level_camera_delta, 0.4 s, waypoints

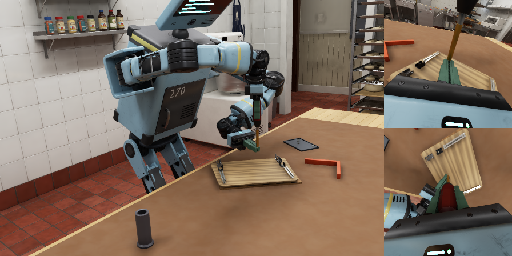R 226 361 1334, 1 100 0, -19 1 -98, 30. L 221 501 1344, 48 16 -86, -88 0 -48, 2. Base. Camera 1352, -2 29 96, 100 6 0

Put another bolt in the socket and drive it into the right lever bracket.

R501500500501571500470 L500499500500501500498 B500500500
